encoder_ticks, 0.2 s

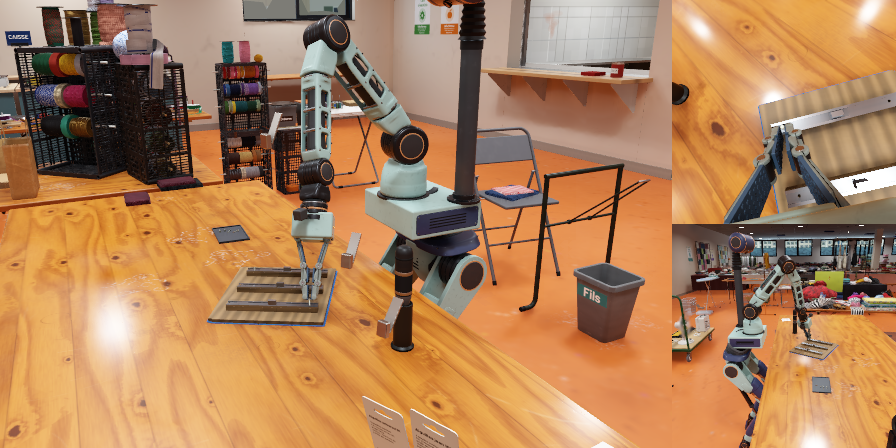R joints 8 34 33 133 -8 -4 -34, 422 244 49, 25 40 -88, 86 -50 1, 6. Torso joints 304. Base. Camera 881 1400 620, -39 -86 -31, -91 42 -2
2133,2431,2423,3556,1955,2004,1658,6,304,0,0,2048

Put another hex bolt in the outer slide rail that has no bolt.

2129,2436,2419,3556,1955,1999,1657,6,304,0,0,2048
